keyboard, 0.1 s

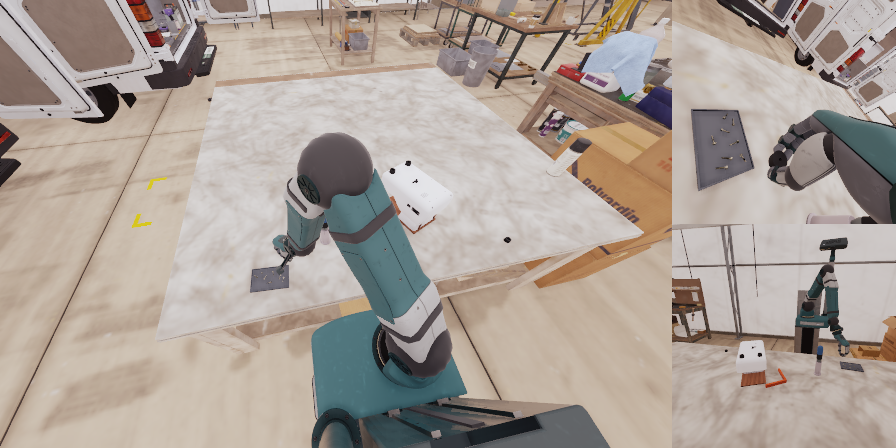R -184 734 397, 0 100 0, -70 0 72, 18, tips 14 29 124, 23 62 125, 6 62 125. Base. Camera 846, 0 80 59, 100 0 0

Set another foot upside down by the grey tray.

> f8 x15
